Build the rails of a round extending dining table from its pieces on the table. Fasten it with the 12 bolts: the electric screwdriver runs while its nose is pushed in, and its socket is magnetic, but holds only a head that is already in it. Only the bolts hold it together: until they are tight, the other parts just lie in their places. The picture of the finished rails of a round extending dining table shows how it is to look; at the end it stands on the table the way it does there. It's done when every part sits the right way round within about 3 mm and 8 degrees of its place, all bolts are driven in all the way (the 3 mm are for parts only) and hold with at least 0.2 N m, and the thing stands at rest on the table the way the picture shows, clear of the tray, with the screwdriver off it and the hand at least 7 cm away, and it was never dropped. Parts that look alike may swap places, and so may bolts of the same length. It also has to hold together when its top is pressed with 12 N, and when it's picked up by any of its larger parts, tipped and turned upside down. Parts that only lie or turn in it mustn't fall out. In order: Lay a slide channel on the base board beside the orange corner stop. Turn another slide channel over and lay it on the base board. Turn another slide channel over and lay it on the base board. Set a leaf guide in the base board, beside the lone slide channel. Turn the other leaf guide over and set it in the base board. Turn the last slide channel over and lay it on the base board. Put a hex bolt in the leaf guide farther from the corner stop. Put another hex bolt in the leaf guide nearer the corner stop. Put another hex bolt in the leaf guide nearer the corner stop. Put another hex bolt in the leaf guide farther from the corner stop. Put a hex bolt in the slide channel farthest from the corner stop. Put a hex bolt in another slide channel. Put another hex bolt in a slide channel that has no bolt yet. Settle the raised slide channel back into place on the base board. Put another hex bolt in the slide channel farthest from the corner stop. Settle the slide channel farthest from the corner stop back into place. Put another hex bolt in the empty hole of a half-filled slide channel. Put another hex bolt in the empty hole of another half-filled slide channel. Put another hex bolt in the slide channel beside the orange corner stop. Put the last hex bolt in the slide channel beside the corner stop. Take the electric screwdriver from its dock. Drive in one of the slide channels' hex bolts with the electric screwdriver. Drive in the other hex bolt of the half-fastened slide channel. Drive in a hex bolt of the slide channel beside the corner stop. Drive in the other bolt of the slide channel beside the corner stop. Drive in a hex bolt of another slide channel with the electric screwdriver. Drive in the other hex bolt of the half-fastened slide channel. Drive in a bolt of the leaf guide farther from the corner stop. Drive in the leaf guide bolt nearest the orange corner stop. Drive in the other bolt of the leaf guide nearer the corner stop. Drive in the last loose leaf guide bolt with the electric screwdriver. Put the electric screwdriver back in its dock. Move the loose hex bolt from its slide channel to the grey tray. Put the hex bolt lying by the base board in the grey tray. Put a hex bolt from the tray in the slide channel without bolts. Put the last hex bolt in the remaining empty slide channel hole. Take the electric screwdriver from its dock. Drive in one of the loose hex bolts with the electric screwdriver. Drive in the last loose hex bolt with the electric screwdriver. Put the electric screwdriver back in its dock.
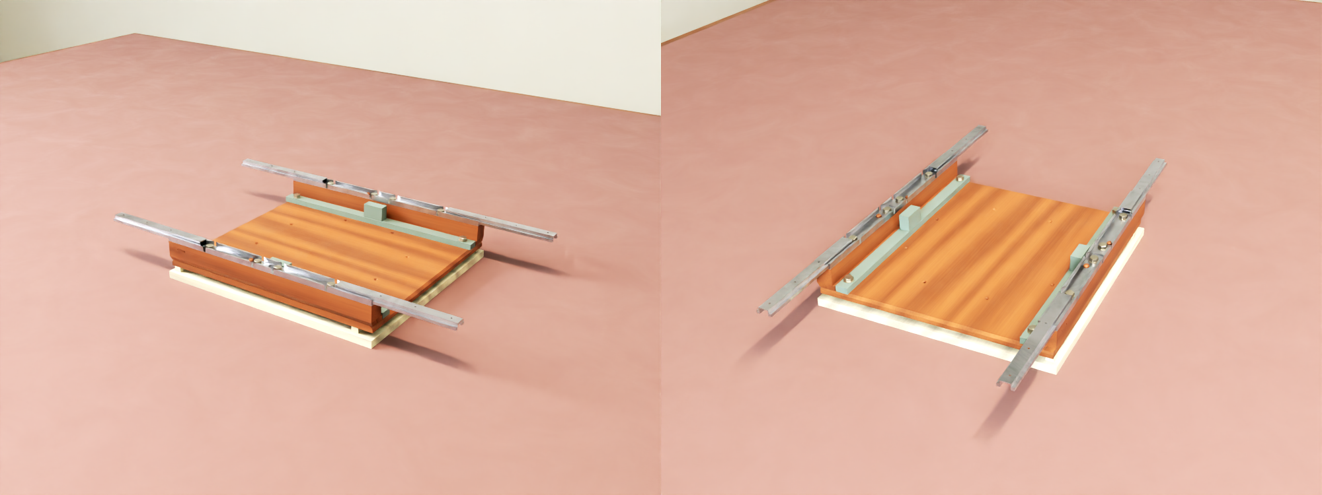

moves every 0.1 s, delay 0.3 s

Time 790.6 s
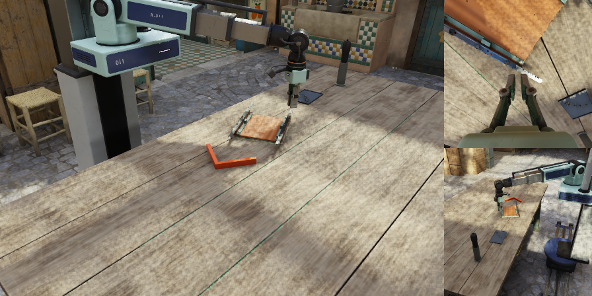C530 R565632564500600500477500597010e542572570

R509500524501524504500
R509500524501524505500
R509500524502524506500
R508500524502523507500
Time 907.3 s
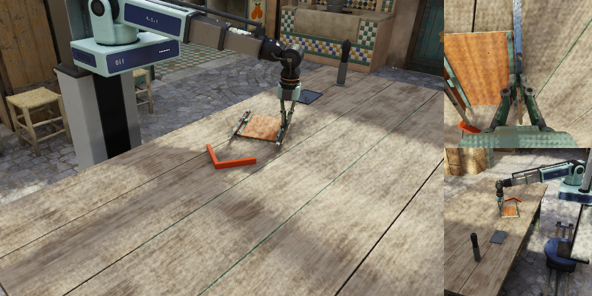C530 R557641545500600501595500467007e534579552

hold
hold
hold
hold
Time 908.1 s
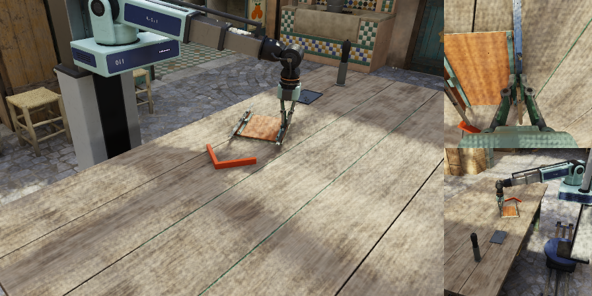C530 R557641545500600501595500467007e534579552

hold
hold
hold
hold
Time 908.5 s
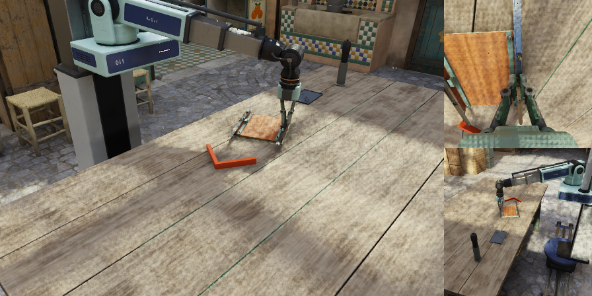C530 R557641545500600501595500467007e534579552

R500501500500500500506
hold
hold
hold
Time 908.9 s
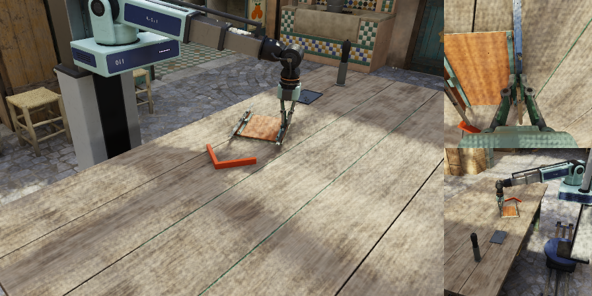C530 R557641545500600501595500467007e534579552

hold
hold
hold
R500499500
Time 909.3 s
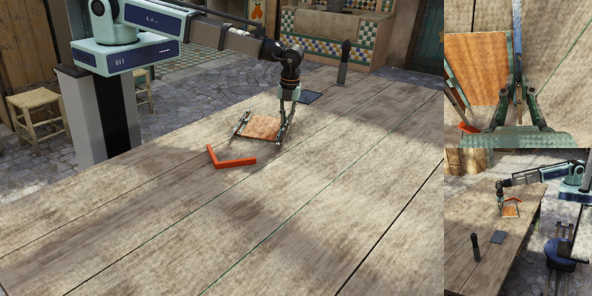C530 R557641545500600501595500467013e534579552

hold
hold
hold
hold
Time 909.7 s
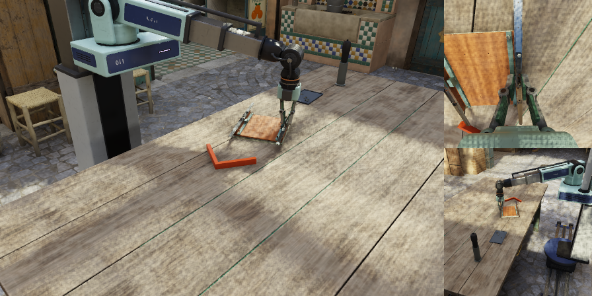C530 R557641545500600501595500467013e534579552

hold
hold
hold
hold
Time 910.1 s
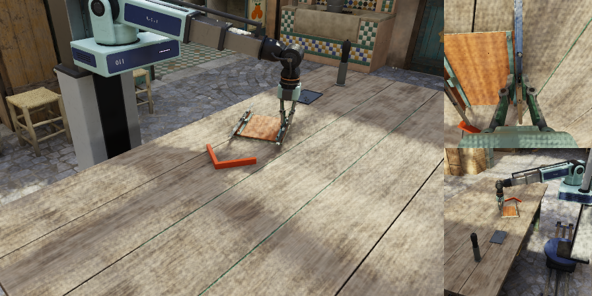C530 R557641545500600501595500467013e534579552

hold
hold
hold
hold
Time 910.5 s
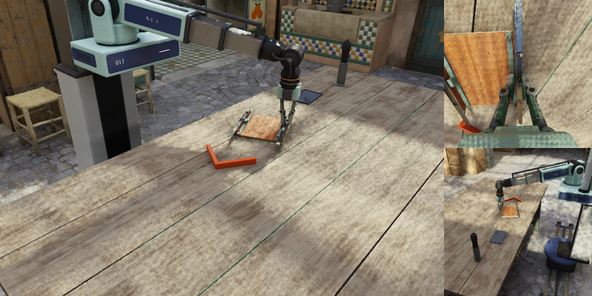C530 R557641545500600501595500467013e534579552

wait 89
R500494500501500501500
R501485501501500502517
R503482505502501506500
R506486510503502511500
R508494512503502514500
R508498512503502514500
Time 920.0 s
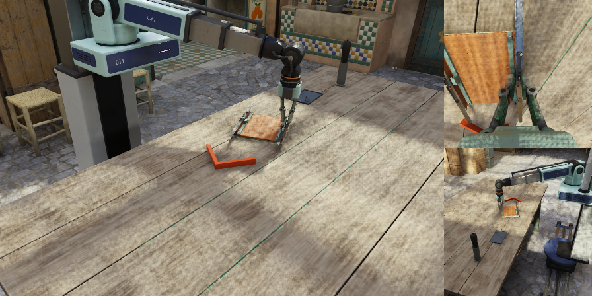C530 R557638545499600502595502467015e535577552

R506500510503502512500
R505499508503502509500
hold
hold
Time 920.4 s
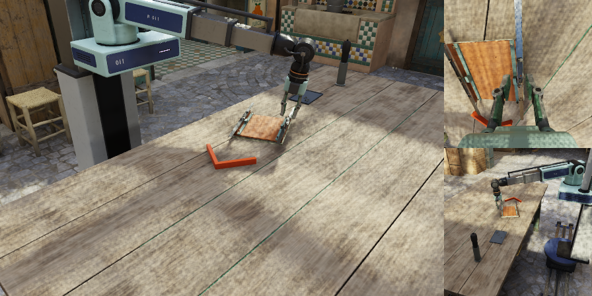C530 R560635549485599506593516466030e544575553

R500500501
hold
hold
hold
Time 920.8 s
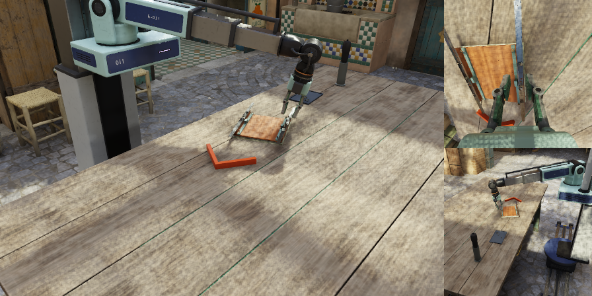C530 R561635550479597508591523465030e549576553

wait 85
R501502500500500501492
R502505499500499502500
R503507499500499504500
R503508499501499504500
R502506499
hold
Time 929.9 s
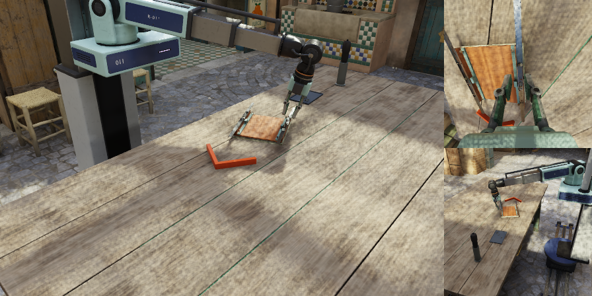C530 R561636550478597508591524465021e550576553

hold
hold
hold
hold
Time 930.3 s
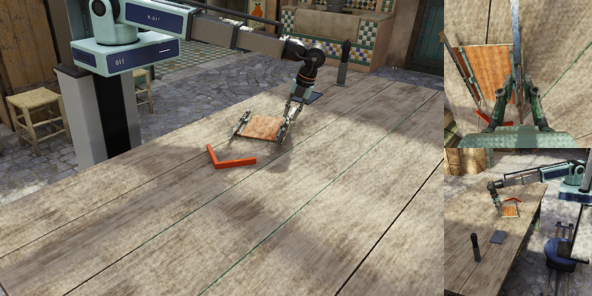C530 R562638550475596509590527466022e553579552

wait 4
R500502501
R499505501
R498507501
R498508500
R498507500
R499506501
R499505501
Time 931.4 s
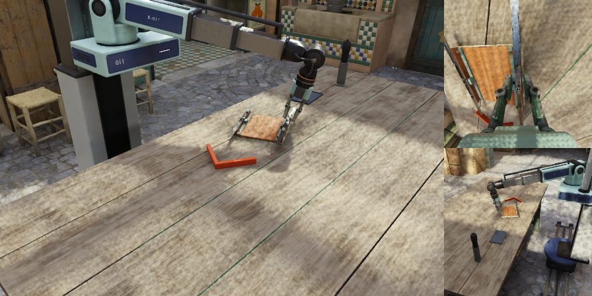C530 R561639550475596509590527466022e553580552

hold
hold
R500500500499500500478
hold
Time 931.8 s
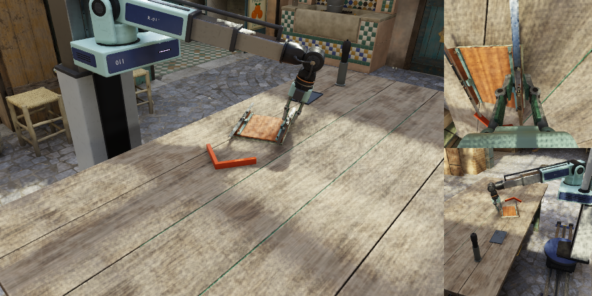C530 R561641550475596509590527466022e552582552

hold
hold
hold
hold
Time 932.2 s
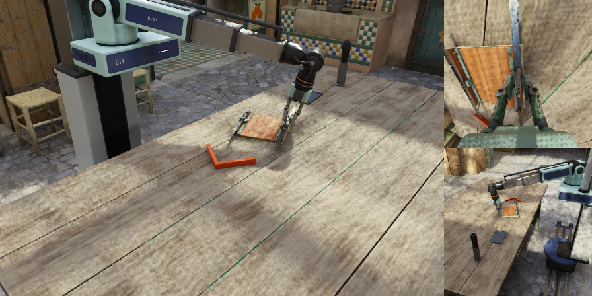C530 R561642550475596508590527466011e552582553

hold
hold
hold
hold
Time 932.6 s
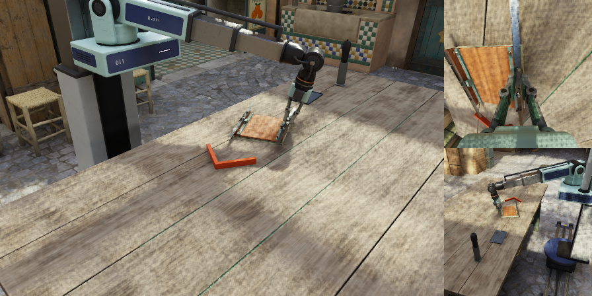C530 R561642550475596508590526466011e552582553

hold
hold
hold
hold
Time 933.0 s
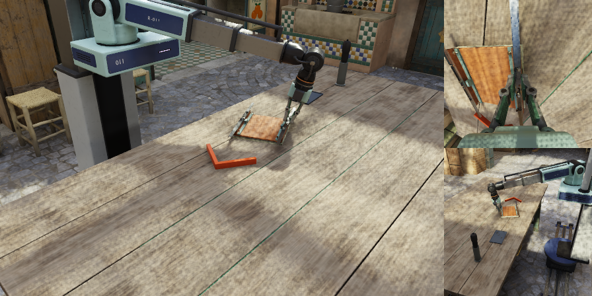C530 R561642550475596508590526466011e552582553

hold
hold
hold
hold
